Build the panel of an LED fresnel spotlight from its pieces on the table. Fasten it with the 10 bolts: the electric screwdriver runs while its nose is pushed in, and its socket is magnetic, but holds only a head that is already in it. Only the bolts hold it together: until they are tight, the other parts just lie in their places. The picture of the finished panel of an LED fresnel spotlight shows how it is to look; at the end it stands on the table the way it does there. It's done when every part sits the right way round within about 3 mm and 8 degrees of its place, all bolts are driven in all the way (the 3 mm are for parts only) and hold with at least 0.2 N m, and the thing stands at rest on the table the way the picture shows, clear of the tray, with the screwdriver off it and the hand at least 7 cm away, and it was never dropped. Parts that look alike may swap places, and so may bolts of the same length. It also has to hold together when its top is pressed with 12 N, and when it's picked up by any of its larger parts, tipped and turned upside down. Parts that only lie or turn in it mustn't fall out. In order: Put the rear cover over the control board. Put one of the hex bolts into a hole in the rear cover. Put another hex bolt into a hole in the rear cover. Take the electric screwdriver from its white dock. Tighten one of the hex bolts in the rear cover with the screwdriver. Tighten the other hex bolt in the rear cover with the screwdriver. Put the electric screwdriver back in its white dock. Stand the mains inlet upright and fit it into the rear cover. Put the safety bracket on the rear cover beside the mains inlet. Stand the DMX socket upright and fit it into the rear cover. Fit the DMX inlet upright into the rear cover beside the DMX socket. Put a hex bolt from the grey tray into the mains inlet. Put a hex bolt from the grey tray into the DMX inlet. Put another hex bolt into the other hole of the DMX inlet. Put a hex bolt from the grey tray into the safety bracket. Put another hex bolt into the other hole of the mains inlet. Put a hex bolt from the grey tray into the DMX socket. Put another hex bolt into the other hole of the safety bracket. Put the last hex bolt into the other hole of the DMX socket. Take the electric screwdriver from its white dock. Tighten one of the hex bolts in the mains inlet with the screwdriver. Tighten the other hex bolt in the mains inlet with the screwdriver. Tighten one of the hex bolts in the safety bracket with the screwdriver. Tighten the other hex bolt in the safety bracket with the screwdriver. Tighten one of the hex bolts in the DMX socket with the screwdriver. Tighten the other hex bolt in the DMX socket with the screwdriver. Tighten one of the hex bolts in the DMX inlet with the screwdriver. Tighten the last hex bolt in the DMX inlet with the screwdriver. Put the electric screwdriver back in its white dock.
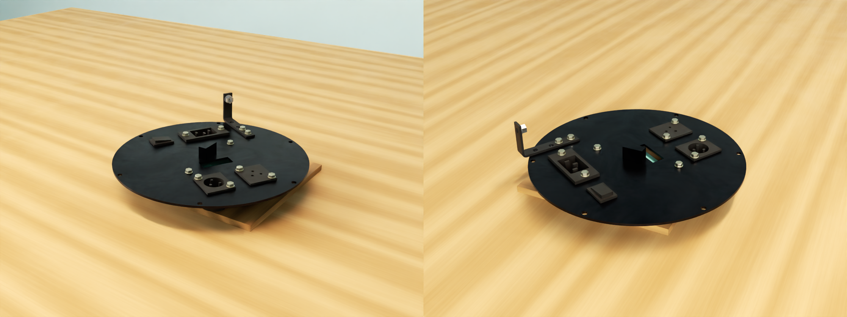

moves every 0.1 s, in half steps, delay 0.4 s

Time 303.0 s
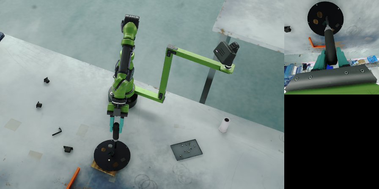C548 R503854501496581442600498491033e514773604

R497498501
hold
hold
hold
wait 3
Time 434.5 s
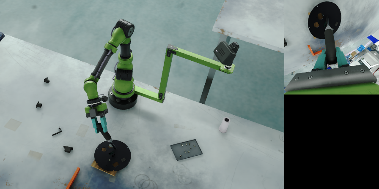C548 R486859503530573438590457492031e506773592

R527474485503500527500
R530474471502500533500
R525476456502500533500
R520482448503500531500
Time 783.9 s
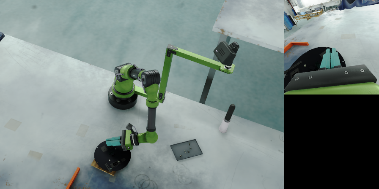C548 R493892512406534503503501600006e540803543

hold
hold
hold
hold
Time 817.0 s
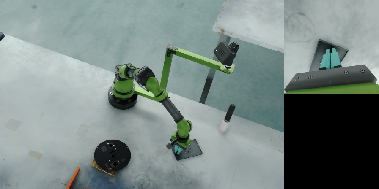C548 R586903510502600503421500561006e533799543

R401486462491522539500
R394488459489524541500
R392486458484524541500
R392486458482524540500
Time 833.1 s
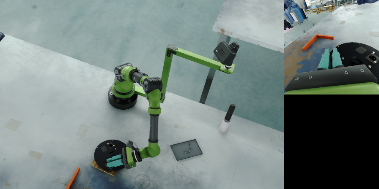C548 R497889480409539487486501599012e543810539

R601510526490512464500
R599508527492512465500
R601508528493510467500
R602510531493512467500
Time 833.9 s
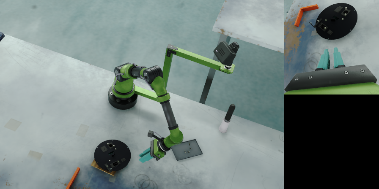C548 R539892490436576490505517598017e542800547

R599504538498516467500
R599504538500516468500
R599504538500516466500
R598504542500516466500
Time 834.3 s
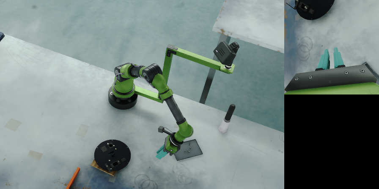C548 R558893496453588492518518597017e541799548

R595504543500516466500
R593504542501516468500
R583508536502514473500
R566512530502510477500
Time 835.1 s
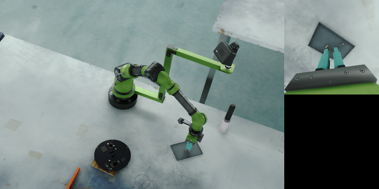C548 R601896514499600498547503588017e544799550

hold
hold
hold
hold
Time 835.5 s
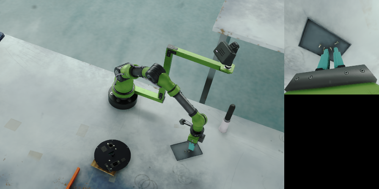C548 R604899516503600498549500587017e545800549

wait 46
R498500499500500500495
R498502499
R498504499500502500500
R498506499500504500495
R500508500
R500508500502502501500
R500506500
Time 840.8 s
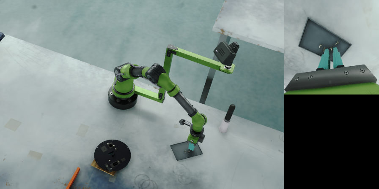C548 R604900516503600498549500587012e545800549

R498508499
R500510500
R500510500
R500508500
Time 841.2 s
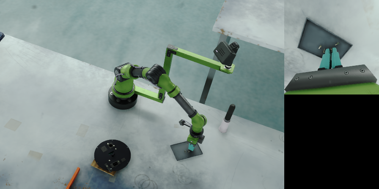C548 R604901515503600499550500586009e546801548

R500506500
R500502500500502500497
hold
R500502500500500500500
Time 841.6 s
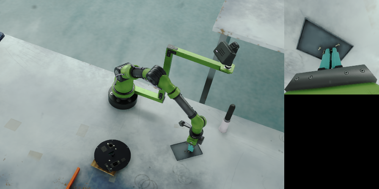C548 R604903515503600499550500586009e546802548

R500502500500498500505
hold
R500502500500500500505
hold
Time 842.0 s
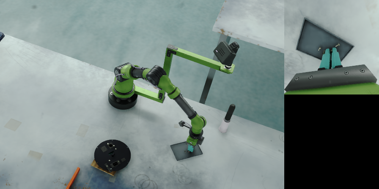C548 R604904515503600499551500586009e546802548

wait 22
R507500498
R517496496
R520496493
R517502494500500500514e505514491
R510504495498500499509
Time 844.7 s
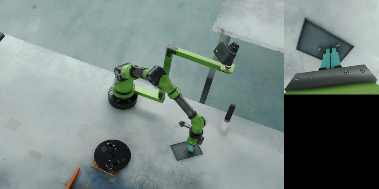C548 R604904515503600499551500586006e546802548

hold
R501500498
hold
hold
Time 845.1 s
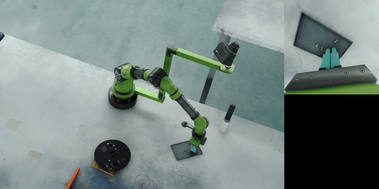C548 R607903514502600499551500586006e548805547

hold
R494500504
R488498508
R484496509
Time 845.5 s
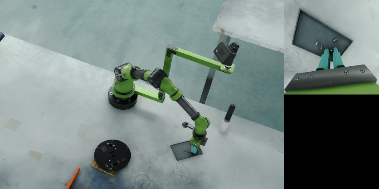C548 R608903514503600498551500586015e548805547

R484496509
R489498506
hold
R499500502
hold
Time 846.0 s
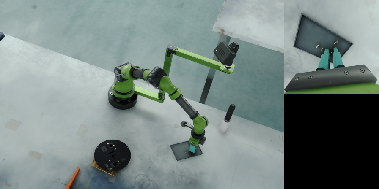C548 R606903515503600498551500586015e547803547

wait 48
R500500500500500500495
R500502500
R500502500502496501500
R500504500503496499504
R500504500501496498500
R500502500
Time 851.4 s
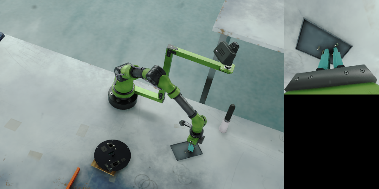C548 R604903516503600498551500586015e546802548

R500502500500498500497
hold
hold
hold
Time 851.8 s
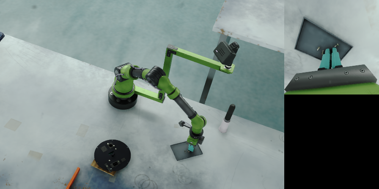C548 R604904516503600499549499587009e545802547

R500502500500500500497
hold
hold
R500502500500500500505
hold
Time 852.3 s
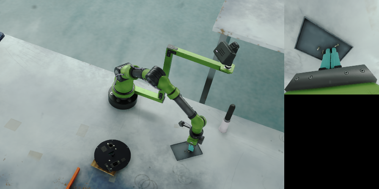C548 R604904516503600499548499588006e545802547

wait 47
R500494500
R500480500
R487470495500500504500
R465472485499496513500
R440482473500492522500
R420488463502490529500
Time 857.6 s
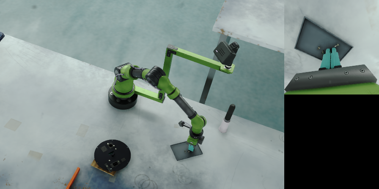C548 R604903516503600499548499588006e545802547

R406490460502488533500
R402490460504488534500
R402490460504488534500
R402490460506488534500
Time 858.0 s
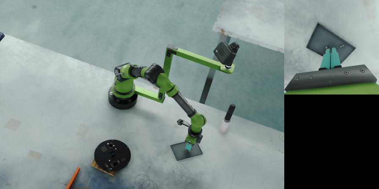C548 R597898513495600499545503589006e543800548

R401490462506488534500
R398490463506488534500
R400490466506488534500
R399490468508490535500
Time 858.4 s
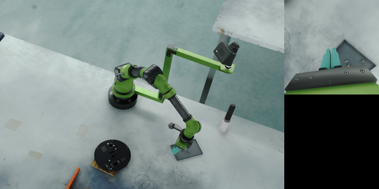C548 R579896505474597500537510593006e542800547

R399488468508490535500
R399486468509490533500
R401486468511490534500
R400488470511492534500
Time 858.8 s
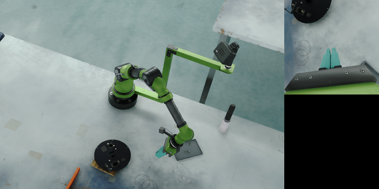C548 R555893496448586501524513596006e541802545

R399488472511492534500
R399486472511492534500
R405484474511494532500
R410486478512494530500
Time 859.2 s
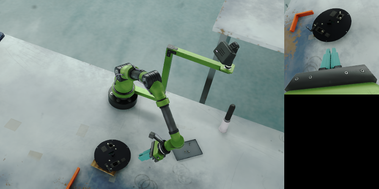C548 R533891490428570502513511599006e541805542

R425494482510496525500
R449506487505496519500
R472518494505498510500
R488524498
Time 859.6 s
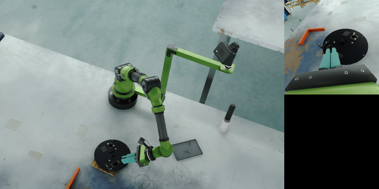C548 R511888484413550503506505600006e541810538

R498520499500500500500
R502512501
hold
hold
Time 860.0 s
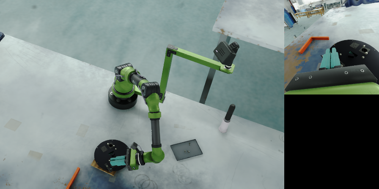C548 R500889481407537503503500600006e541815535

hold
hold
hold
hold
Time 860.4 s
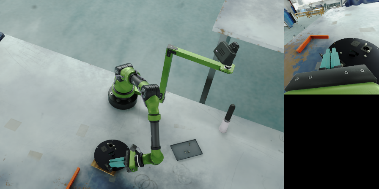C548 R499891481407537503503500600006e541817534

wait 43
R500502500
R500504500
R500506500
hold
R500504500
R500504500
R500504500
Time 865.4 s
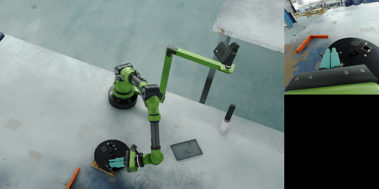C548 R499892481407537503503500600006e541817534

hold
hold
hold
hold
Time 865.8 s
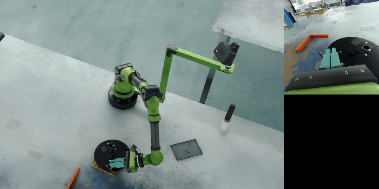C548 R499893481407537503503500600006e541818534

Re515504506
hold
hold
hold
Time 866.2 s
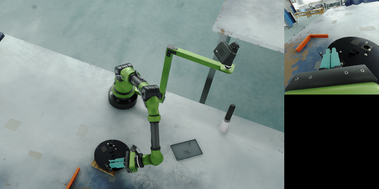C548 R499893481407537503503500600006e541818533

hold
hold
hold
hold
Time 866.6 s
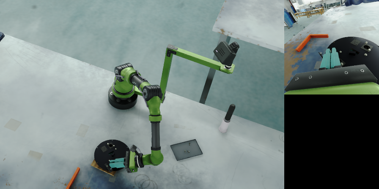C548 R499893481407537503503500600006e543818534

hold
hold
hold
R500500500500500500515
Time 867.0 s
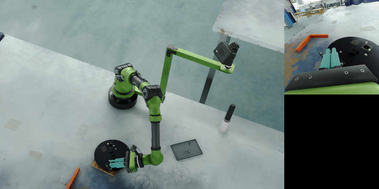C548 R499893481407537503503500600006e543818534

R500500500500500500506
hold
hold
hold
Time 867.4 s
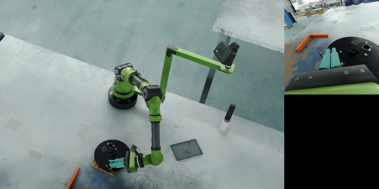C548 R499893481407537503503500600006e543818534

hold
hold
hold
hold
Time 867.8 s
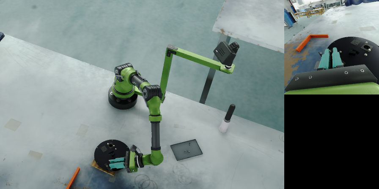C548 R499893481407537503503500600012e543818534

hold
hold
hold
hold
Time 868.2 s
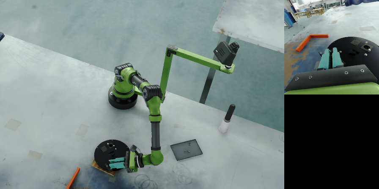C548 R499893481407537503503500600012e543818534

hold
hold
hold
hold
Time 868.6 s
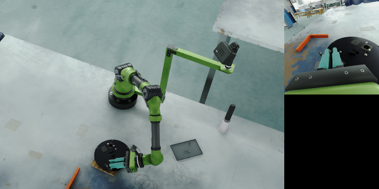C548 R499893481407537503503500600012e543818534

hold
hold
hold
hold
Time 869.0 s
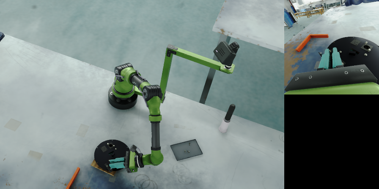C548 R499893481407537503503500600012e543818534

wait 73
R500498500
R500486500
R504474501498500499500
R521468506491504495500
R543468512483508487504
R567472521474514479500
R582476525468516473500
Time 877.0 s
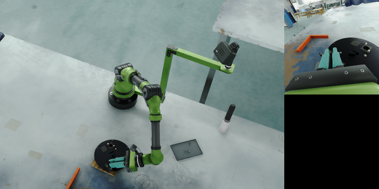C548 R499892481407537503503500600012e543817535

R592480527465520469500
R596486528465522469500e486462525
R599492532467524470500
R597496533467528468500
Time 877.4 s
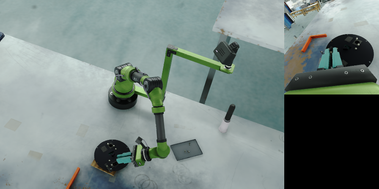C548 R508885483411545503509511599012e543810539

R598500535470530467500
R598502535472530468500e487480512
R599504538474532468500
R596504541474534468500
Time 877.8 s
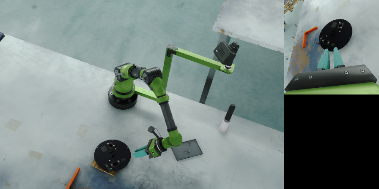C548 R531882491426567502533534588016e542801545

R596506541476534467500
R596508541479536466505
R595510543482538468500e490492503
R597512544485538466500
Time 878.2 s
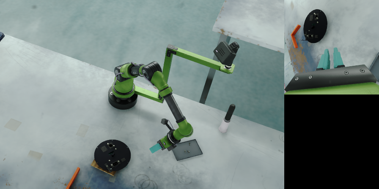C548 R553882499444583501560540569016e540797549

R595518543487538467500
R594526545489538468497
R588534544491538469500e500506494
R582540544493536469500
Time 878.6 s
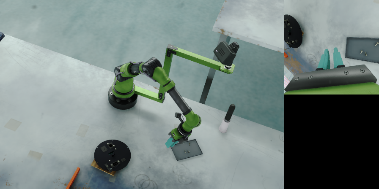C548 R571884507463593499582533547016e540794552

R567540537496532473507
R553538529497524480500e508512490
R529534513498514489500
R509528504e499514485
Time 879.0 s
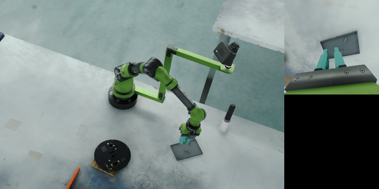C548 R593890517488599498598512516018e541794553

R500516500
hold
hold
R500500500
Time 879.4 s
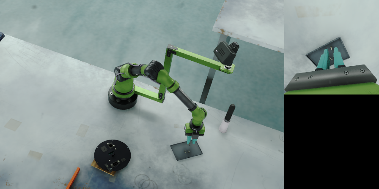C548 R602897522500600497600500502018e543797551

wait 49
R500502500500500500495
R498504499500502500500
R498506499
R498506499500504500500
R498506499500504500496
